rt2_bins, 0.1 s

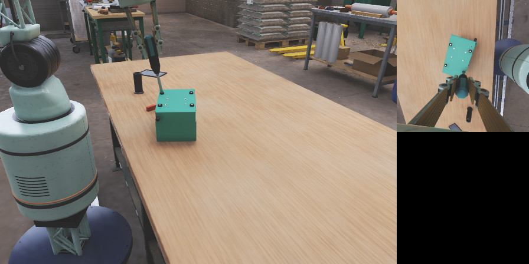R 139 -364 296, 21 -14 -97, -24 95 -19, 33. Base. Camera -928 -573 538, 89 4 -46, 5 -100 0

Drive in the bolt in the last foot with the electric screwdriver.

0 128 128 128 128 128 128 226 128 128 128
